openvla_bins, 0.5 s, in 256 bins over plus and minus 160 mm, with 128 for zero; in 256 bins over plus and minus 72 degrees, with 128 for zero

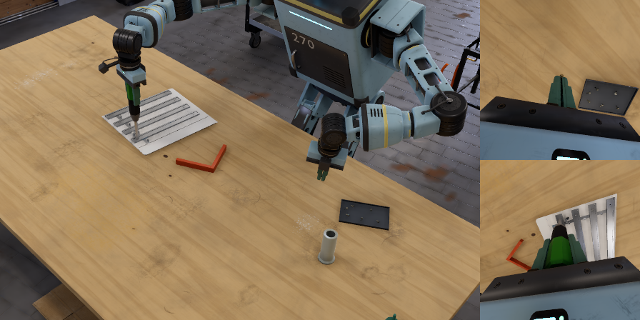R -346 -200 1945, -3 77 64, -60 -53 61, 33. L 249 48 1821, -6 64 77, 96 25 -14, 2. Base. Camera 2036, 3 -77 -64

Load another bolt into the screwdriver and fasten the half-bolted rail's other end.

128 129 128 128 128 128 0 48 103 160 143 111 113 0 128 128 128
